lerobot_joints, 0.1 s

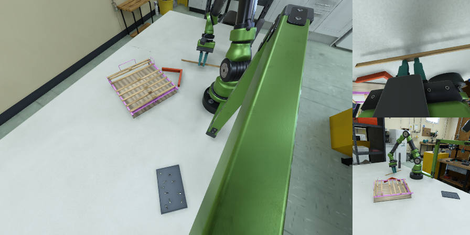R joints 52 24 -2 123 -5 60 -1, 190 -203 37, -7 33 -94, -97 -23 0, 17. Camera 12 444 528, 23 -41 -88, -87 -49 0
{"j1.pos": 51.6, "j2.pos": 24.0, "j3.pos": -1.9, "j4.pos": 123.3, "j5.pos": -4.9, "j6.pos": 59.8, "j7.pos": -0.8, "grip.pos": 18}

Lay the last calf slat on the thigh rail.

{"j1.pos": 49.6, "j2.pos": 24.5, "j3.pos": -2.9, "j4.pos": 117.2, "j5.pos": -2.1, "j6.pos": 65.3, "j7.pos": 7.5, "grip.pos": 0}
